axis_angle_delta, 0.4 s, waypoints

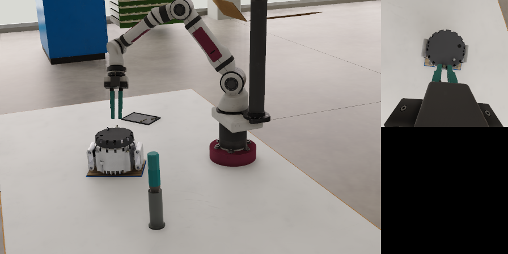R 389 -135 935, 17 40 -90, 94 -35 2, 13. Camera 748 1583 1561, -32 -87 -36, -93 36 -2

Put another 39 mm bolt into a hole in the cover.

position: -0.3 -4.6 0.5; rotation: -0.12 0.03 -0.99 24.5; gripper: 2.6
